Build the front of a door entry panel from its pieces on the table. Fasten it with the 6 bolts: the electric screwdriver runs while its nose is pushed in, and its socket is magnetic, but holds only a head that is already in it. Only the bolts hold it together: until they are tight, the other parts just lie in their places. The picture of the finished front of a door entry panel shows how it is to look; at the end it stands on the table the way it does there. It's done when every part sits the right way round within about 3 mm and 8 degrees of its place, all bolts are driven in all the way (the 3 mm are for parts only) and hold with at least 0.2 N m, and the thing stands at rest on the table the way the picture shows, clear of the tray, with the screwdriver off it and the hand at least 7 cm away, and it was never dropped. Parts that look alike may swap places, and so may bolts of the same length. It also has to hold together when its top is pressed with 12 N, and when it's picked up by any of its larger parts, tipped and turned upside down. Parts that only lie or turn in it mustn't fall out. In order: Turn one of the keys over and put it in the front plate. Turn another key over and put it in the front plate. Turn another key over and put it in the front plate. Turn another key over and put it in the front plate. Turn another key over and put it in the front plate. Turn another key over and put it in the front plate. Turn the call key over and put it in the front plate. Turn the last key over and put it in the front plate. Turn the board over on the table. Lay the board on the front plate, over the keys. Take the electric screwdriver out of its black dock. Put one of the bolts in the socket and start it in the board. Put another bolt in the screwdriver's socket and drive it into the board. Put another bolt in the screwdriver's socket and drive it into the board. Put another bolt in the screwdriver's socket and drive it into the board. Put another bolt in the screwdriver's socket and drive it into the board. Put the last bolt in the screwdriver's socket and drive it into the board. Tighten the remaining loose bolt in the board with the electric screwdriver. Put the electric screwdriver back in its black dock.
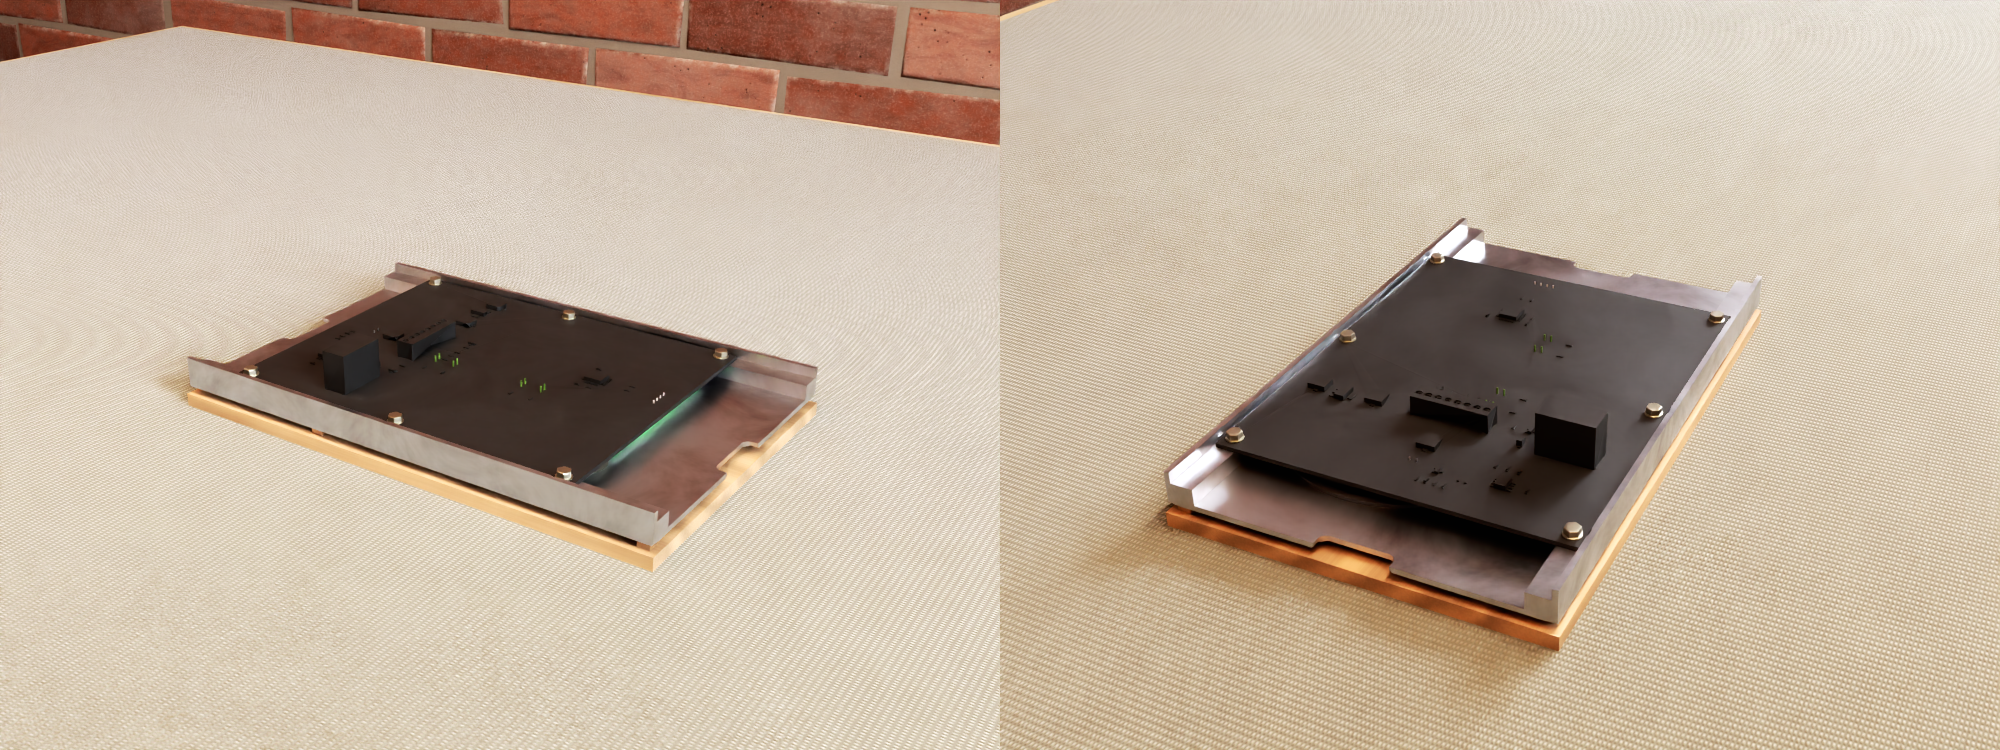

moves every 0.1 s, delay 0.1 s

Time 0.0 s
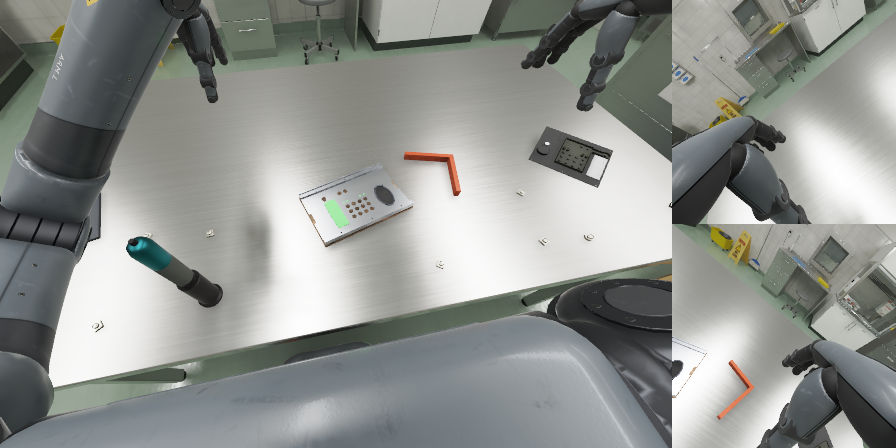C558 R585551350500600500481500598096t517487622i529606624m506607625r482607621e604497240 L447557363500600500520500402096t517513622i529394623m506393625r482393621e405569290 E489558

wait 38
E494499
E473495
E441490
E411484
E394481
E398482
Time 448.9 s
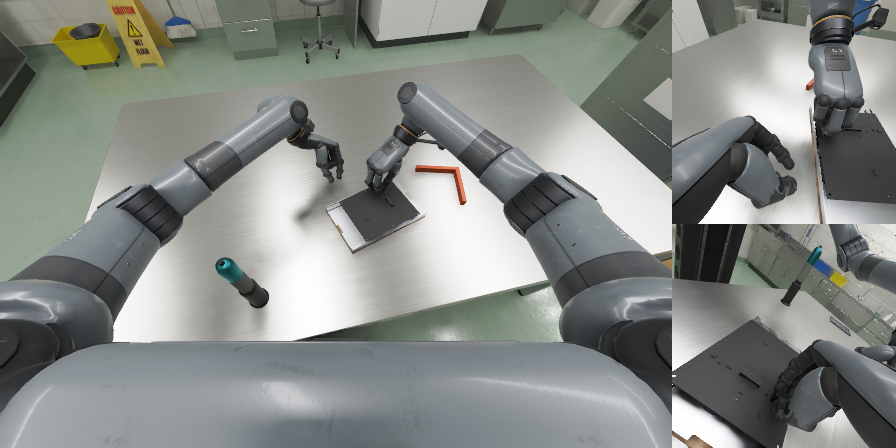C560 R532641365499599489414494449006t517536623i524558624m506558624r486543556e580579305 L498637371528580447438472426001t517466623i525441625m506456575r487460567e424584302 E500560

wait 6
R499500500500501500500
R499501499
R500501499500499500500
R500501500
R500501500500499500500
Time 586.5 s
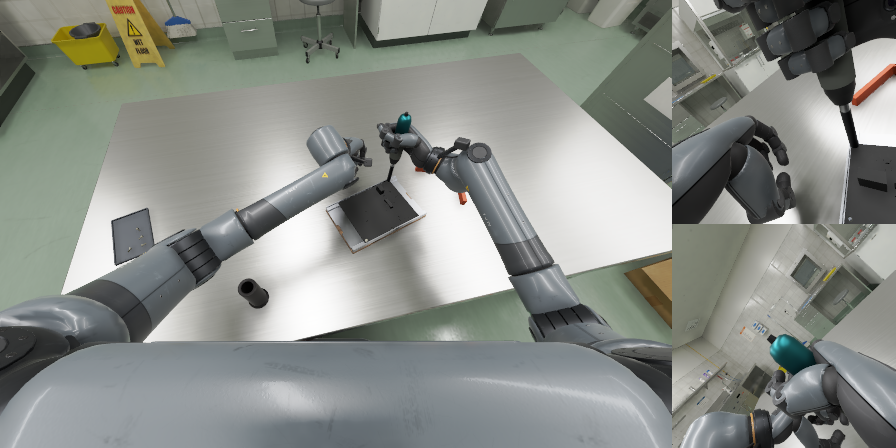C560 R523605374400498504504499600000t538559605i524538569m506537569r487533563e593607261 L515641382519598504472510405001t518466607i525441609m506456575r487460566e436600292 E500560

Re507497494
R500500498500496500500
R500500493500486500500
R500500492500482500500
Rm501507490
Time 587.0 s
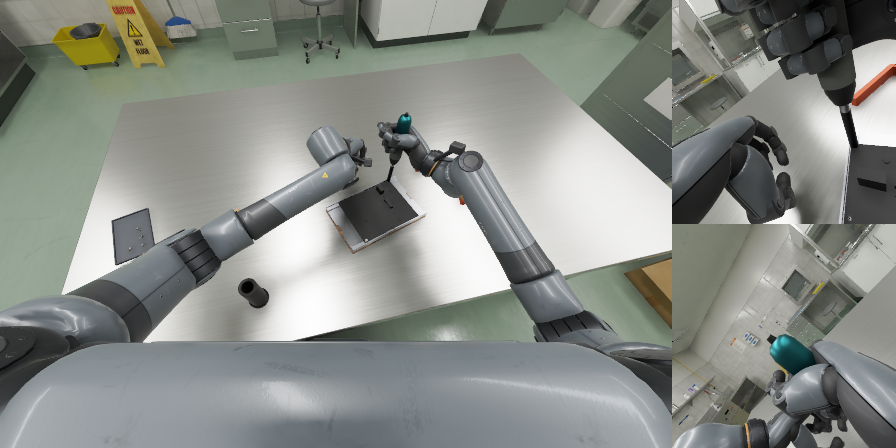C560 R523605373400498500500499600000t538559605i524538569m506537569r487533563e593607263 L515641382519598504472510405001t518466607i525441609m506456575r487460566e436600292 E500560

R500500502500504501500
R499500505500511500500
R499500502500507500500
hold
hold
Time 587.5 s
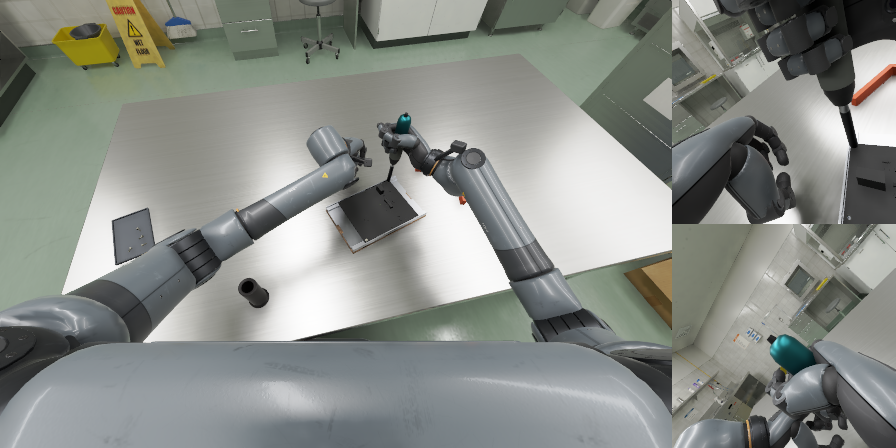C560 R523605374400498504504499600000t538559605i524538569m506537569r487533563e593608261 L515641382519598504472510405001t518466607i525441609m506456575r487460566e436600292 E500560

Rr500509491
hold
hold
R500502500500500501500
R500503500
R500505500
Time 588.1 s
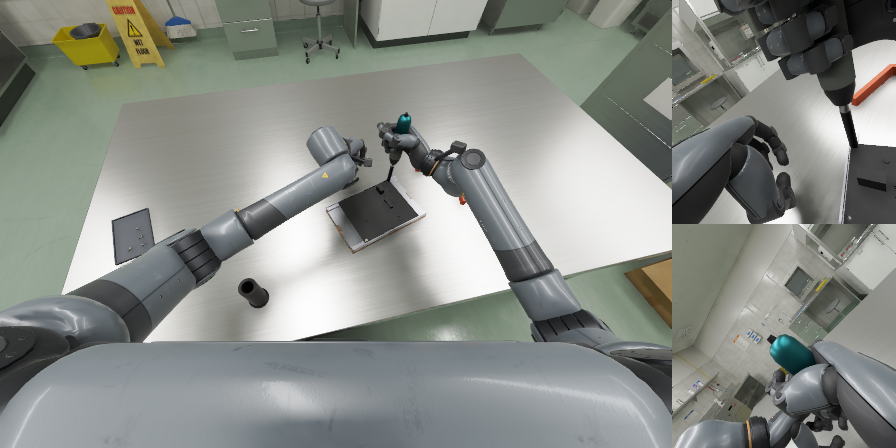C560 R523605374400498504504499600000t538559605i524538569m506536569r487533563e593608261 L515641382519598504472510405001t518466607i525441609m506456575r487460566e436600292 E500560

R500505500
hold
hold
R501503500499500502500
hold
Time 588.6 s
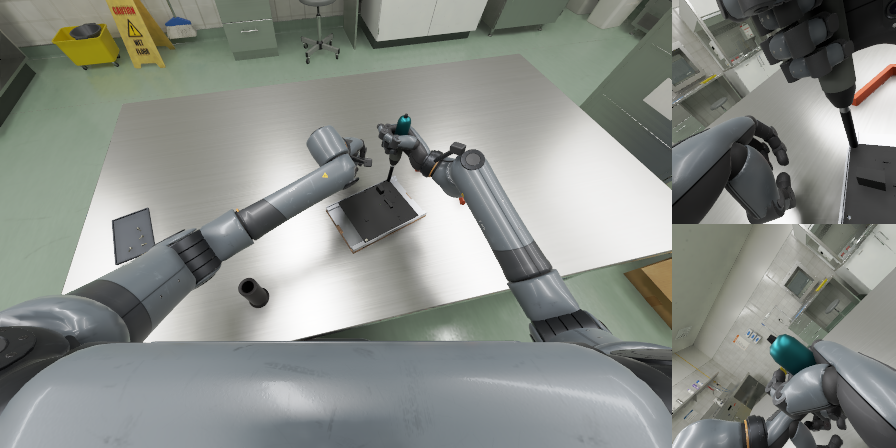C560 R523606374400498504504499600000t538559605i524538569m506536569r487533563e593608261 L515641382519598505472510405001t518466607i525441609m506456575r487460566e436600292 E500560

hold
hold
hold
R499503500
hold
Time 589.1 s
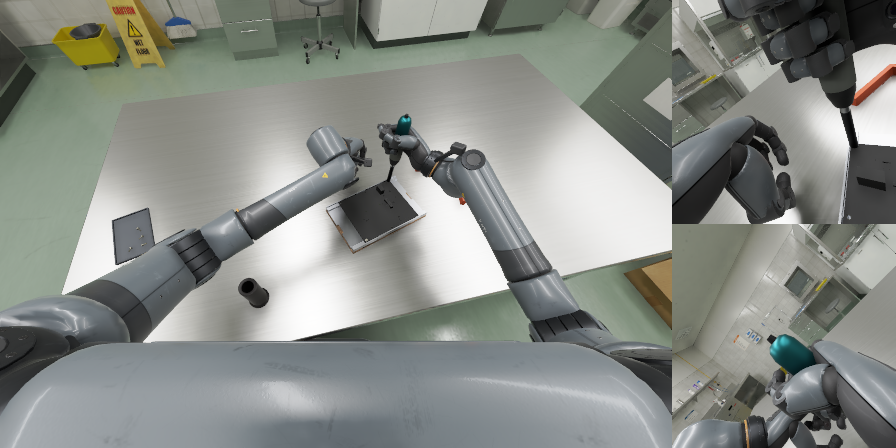C560 R523606374400498504504499600000t538559605i524538569m506536569r487533563e593608261 L515641382519598504472510405001t518466607i525441609m506456575r487460566e436600292 E500560

R500504500
hold
hold
hold
hold
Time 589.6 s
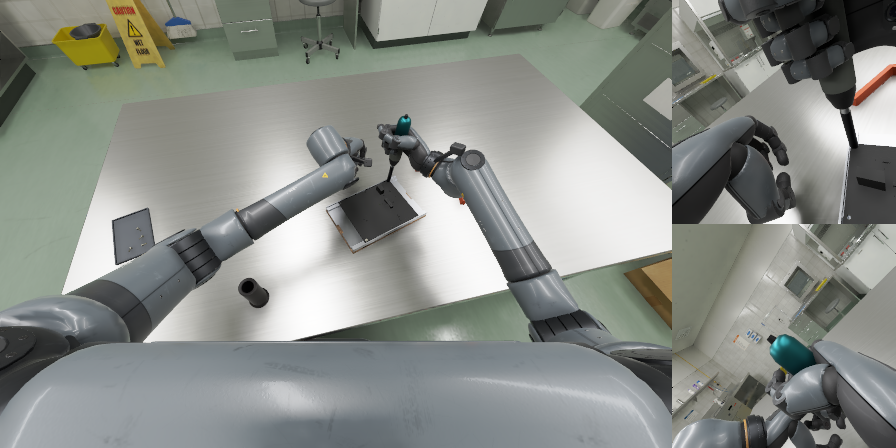C560 R523606374400498504504499600000t538559605i524538569m506536569r487533563e593608261 L515641382519598505472510405001t518466607i525441609m506456575r487460566e436600292 E500560

R500504500
hold
hold
hold
hold
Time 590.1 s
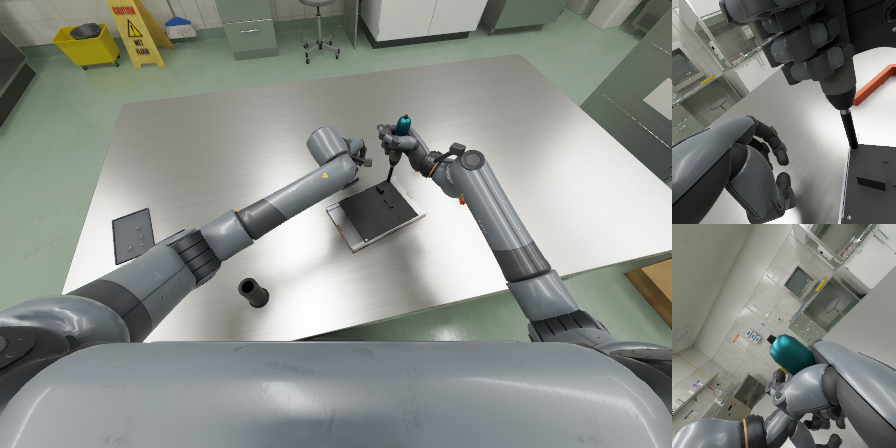C560 R523606374400498504504499600000t538559605i524538569m506536569r487533563e592608261 L515641382519598505472510405001t518466607i525441609m506456575r487460566e436600292 E500560

R500504500
hold
hold
hold
hold
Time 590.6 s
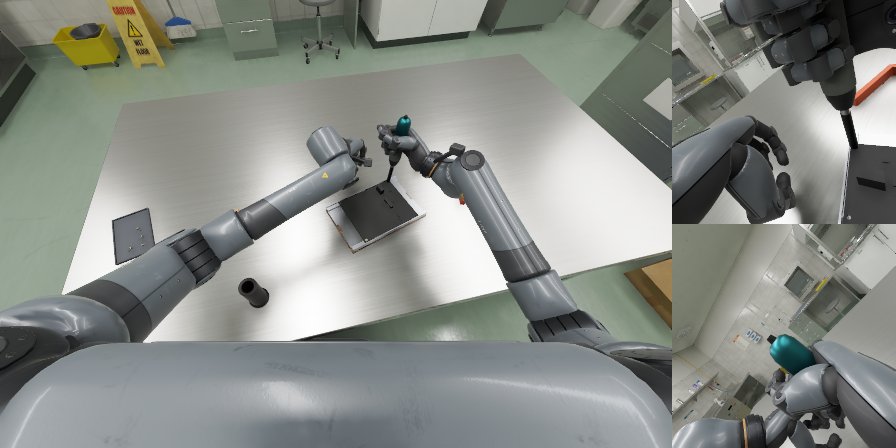C560 R523606374400498504504499600000t538559605i524538569m506536569r487533563e592608261 L515641382519598505472510405001t518466607i525441609m506456575r487460566e436600292 E500560

hold
hold
hold
Rr500509492
hold
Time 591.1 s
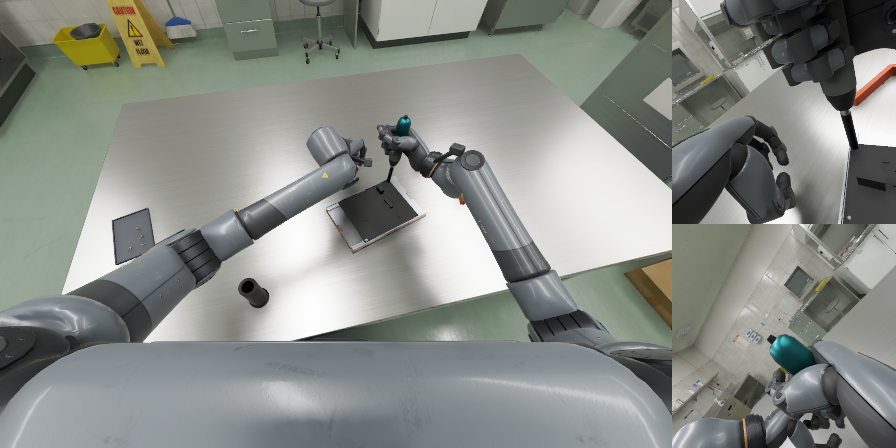C560 R523606374400498503503499600000t538559605i524537569m506536568r487533562e592608261 L515641382519598505472510405001t518466607i525441609m506456575r487460566e436600292 E500560

hold
hold
hold
hold
hold
Ri501509488
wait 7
Rr500510492
hold
hold
hold
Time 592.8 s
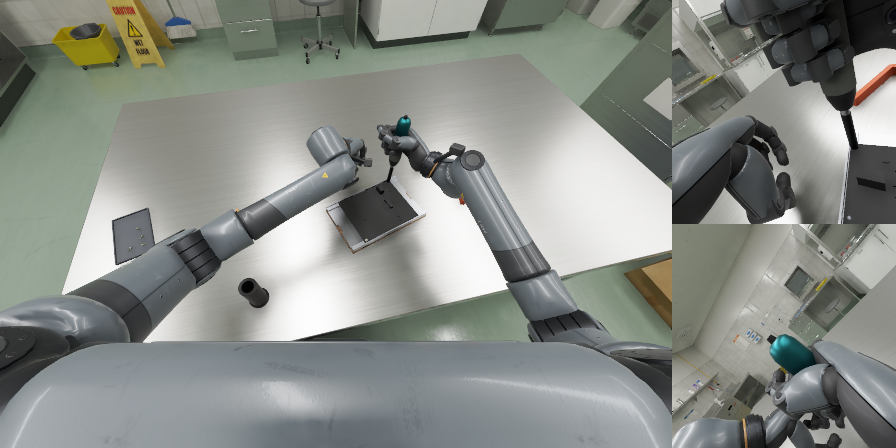C560 R523606374400498504504499600000t538559605i524538569m506536569r487533563e592608261 L515641382519598505472510405001t518466607i525441609m506456575r487460566e436600292 E500560

hold
hold
hold
Ri501509487
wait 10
Rm501508491
hold
hold
hold
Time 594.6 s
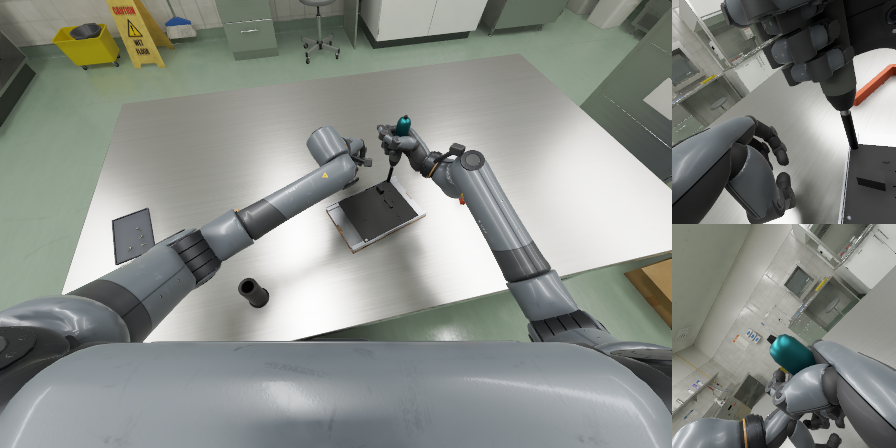C560 R523606374400498504504499600000t538559605i524538569m506537569r487533563e592608261 L515641382519598505472510405001t518466607i525441609m506456575r487460566e436600292 E500560

hold
hold
hold
hold
Ri501508487
Rr500509491
hold
hold
Rm501507490
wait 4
L496499499500499499500
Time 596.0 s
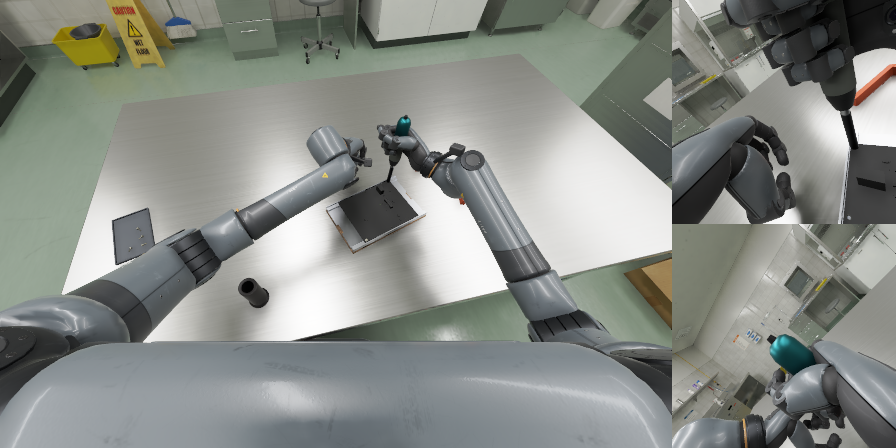C560 R523606374400498504504499600000t538559605i524538569m506537569r487533563e592608261 L515641382519598505472510405001t518466607i525441609m506456575r487460566e436600292 E500560

R500503500500500501500 L485496496500496499500
R501502499 L473495491500491499500
R502500496503500502500 L462497485500483499500
R505500491506500504500 L455500482499476498500e479516470
R509500485510500506500 L452502480499474497500
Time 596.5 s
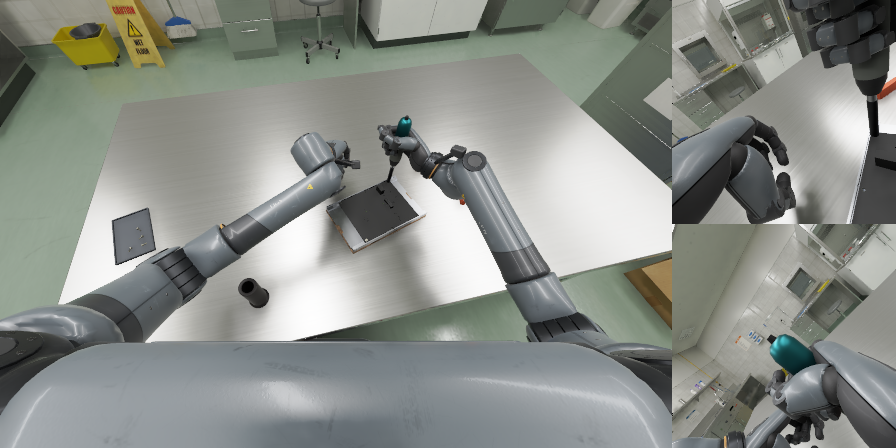C560 R524606372400496503503495600000t538559605i524538569m506536569r487533563e591610259 L499639376520598509496510401001t518466607i525441609m506456575r487460566e427606282 E500560

R511500481513500508500 L450503480499474498500
R512502480514500509500 L449504478498475498500
R512503481513500508500 L448503477498477498500
R510503484511500507500 L448502478498478499500e484506468
R507503488509500505500 L448502478498479499500
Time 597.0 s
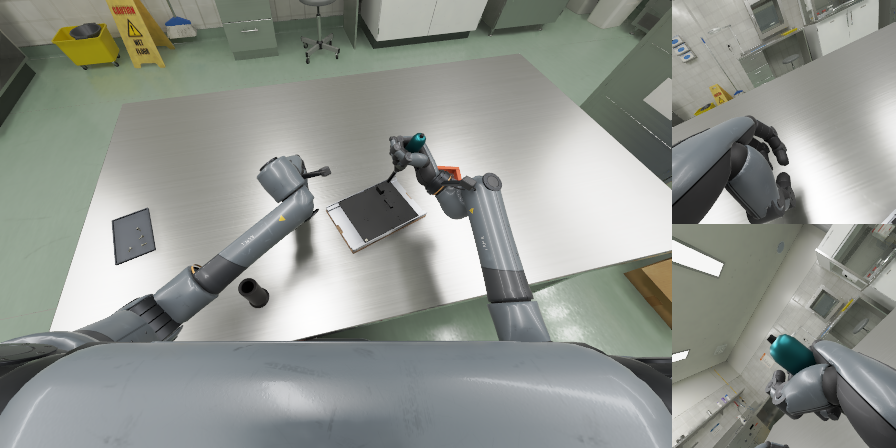C560 R530605363402483501506472596000t538559605i524538569m506537569r487533563e578617251 L472640364519597516540507409001t518466607i525441609m506456575r487460566e419612263 E500560

R505500492506500503500 L449503478498480499500
R503497496503499502500 L450503478498480499500
R502491498 L450502478499481499500e488500472
R500484501499500500500 L450501478499482499500
R496478505496500497500e516495502 L450501477498483499500
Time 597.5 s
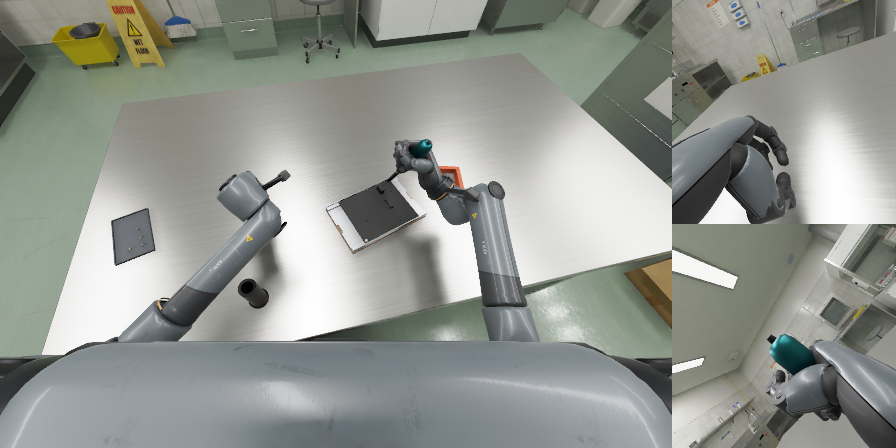C560 R531602360402479500507468595000t538559605i524538569m506536569r487533563e577617249 L444641352515597520570504428001t518466607i525441609m506456575r487460566e412613246 E500560

R495479507495500496500 L451501476498484499500
R497484506497500497500 L451501477498484500500
R499489503 L451500478498485500500e492494476
R499491502499501499500 L451500478498486500500
R498491501498501499500 L451500478499486500500
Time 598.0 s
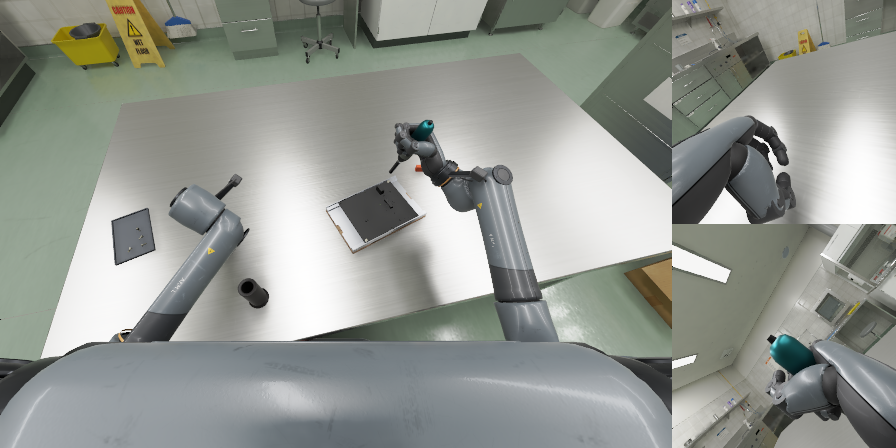C560 R529595363402482501505473596000t538559605i524538569m506536569r487533563e583615251 L418641340511597521587500451001t518466607i525441609m506456575r487460566e408610231 E500560

R498491502498501499500 L450500479499486500500e493493480
R498490503498501499500i501508486 L450499479498487500500
R498489504498500499500 L450499478498488500500
R498489505498500499500m501507490 L450498476499489500500
R497488505497500499500m501507490 L450498476499489501500e494491482
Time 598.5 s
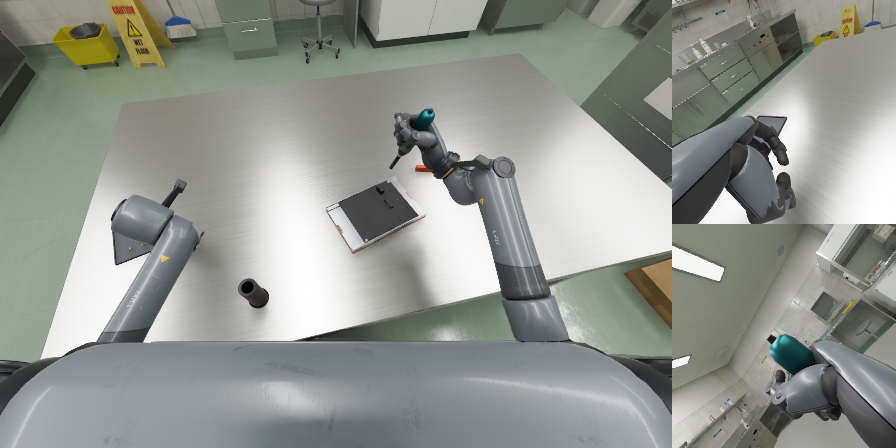C560 R528590365401483502506477597000t538559605i524537569m506536569r487533563e586613253 L390641327507598521596498473001t518466607i525441609m506456575r487460566e406607221 E500560

R497487506497501498500e515491507 L452499477498490501500
R497488506497501498500 L456500480498491501500
R497489506497500498500 L463501484499493501500
R497489506497500498500 L471502487499495501500
R497489505497500497500 L478503490500497501500
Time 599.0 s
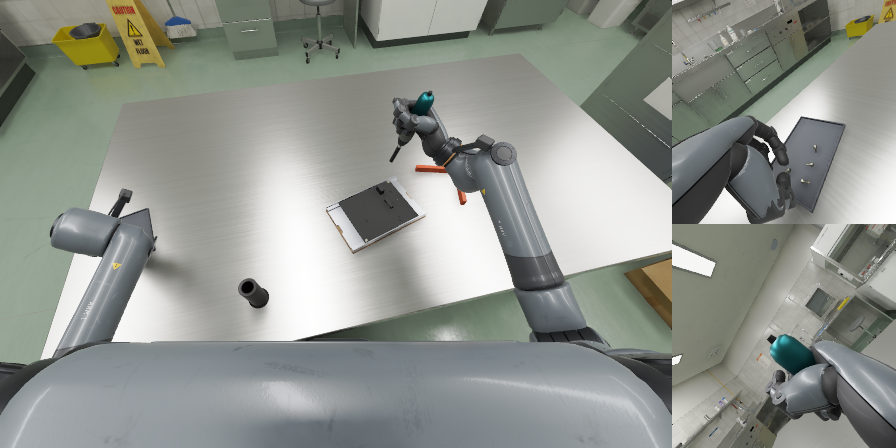C560 R527584369401486503506483598000t538559605i524537569m506536569r487533563e593609257 L369641318504598519599499487001t518466607i525441609m506456575r487460566e404603215 E500560

R497489504497500498500i501509487 L485504492
R498491504497500498500r500510492 L490504494
R498491504497500497500 L495502497
R498491504497500497500
R498492504498500498500e514486508 L500500500
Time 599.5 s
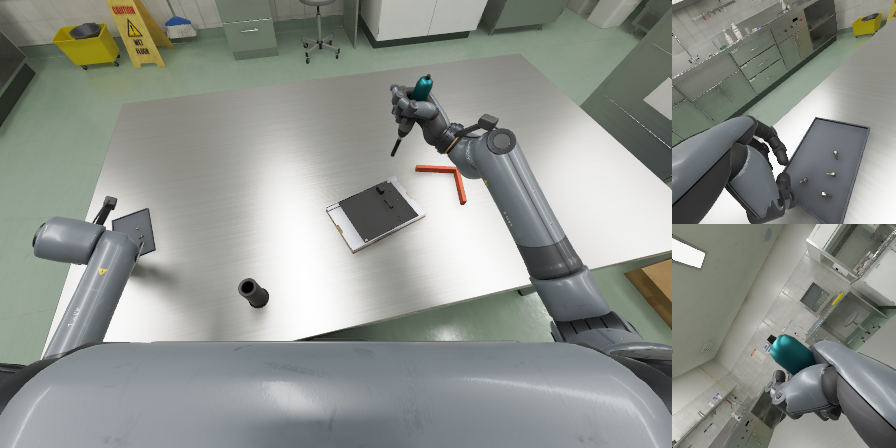C560 R525579371401489504505489599000t538559605i524538569m506536569r487533563e600603261 L364642315503598520599500488001t518466607i525441609m506456575r487460566e404603213 E500560

R498492503498500498500
R499493503497501497500
R498493502
R498494502498500498500
R498494502498500498500
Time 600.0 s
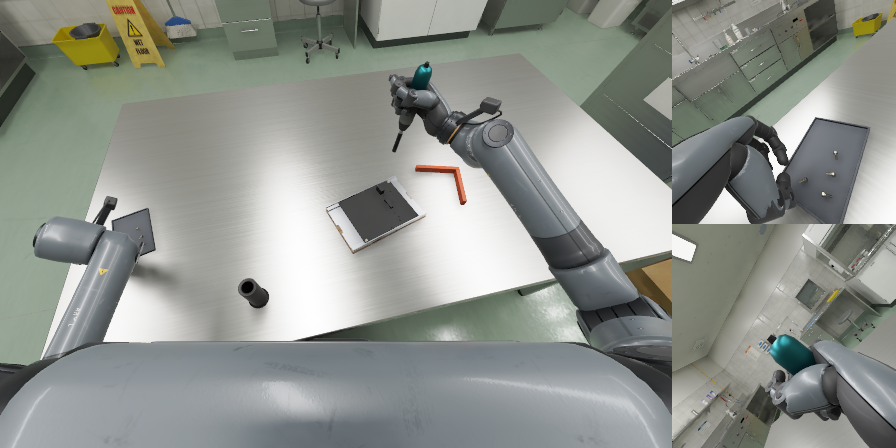C560 R524575373400492504505493600000t538559605i524538569m506536569r487533563e606596265 L364643315503598520599500488001t518466607i525441609m506456575r487460566e404603213 E500560

R499495502498500497500
R500496501498500497500m501508490
R499496501498499498500m501508490
R499496501498500498500
R499497501498500498500
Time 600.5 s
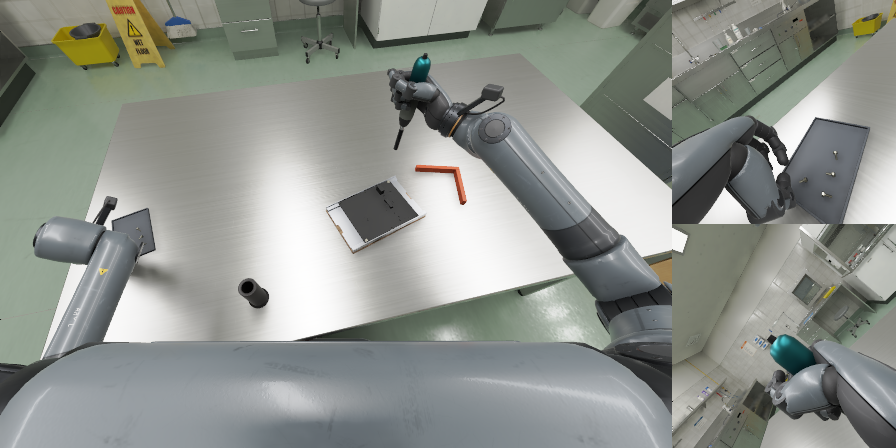C560 R523574374400496504504497600000t538559605i524538569m506536569r487533563e610590268 L364643315503598520599500488001t518466607i525441609m506456575r487460566e404603213 E500560

R500497501498500498500
R500498501499500498500
R500498500499500498500i501509487
Ri501509487
Ri501509487
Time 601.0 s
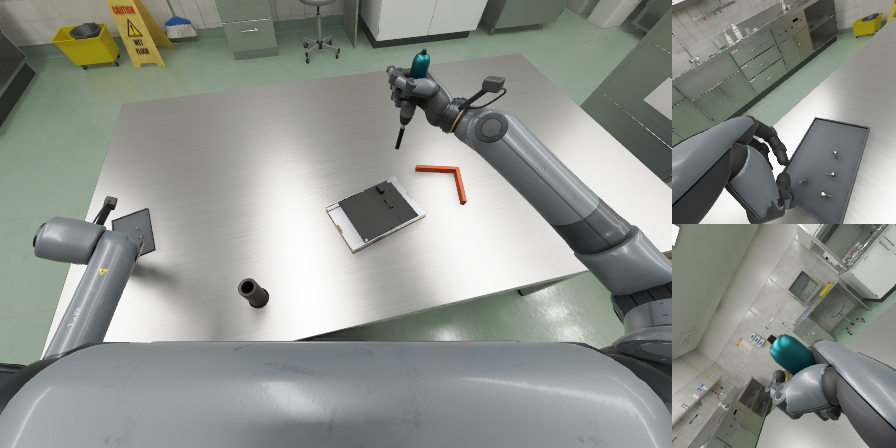C560 R523573374400498504504499600000t538559605i524538569m506536569r487533563e612586269 L364643315503598520599500488001t518466607i525441609m506456575r487460566e404603213 E500560

Ri501509487
Ri501509487
Ri501509487
Ri501509487
hold
Rr500509492
hold
hold
hold
hold
Rm501508491
Rm501508491
hold
hold
hold
hold
Rm501507490
Rm501507490
Rm501507490
Rr500509491
hold
Ri501509488
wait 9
Ri501509487
hold
hold
hold
hold
hold
Rr500509492
hold
hold
hold
hold
hold
hold
Rm501507490
Rm501507490
Rm501507490
hold
Rm501507490
Rm501507490
Rm501507490
Rm501507490
Rm501507490
Rm501507490
Rm501507490
Rm501507490 L500503501500499500500
Rm501507490 L501509504500498500500e499501505
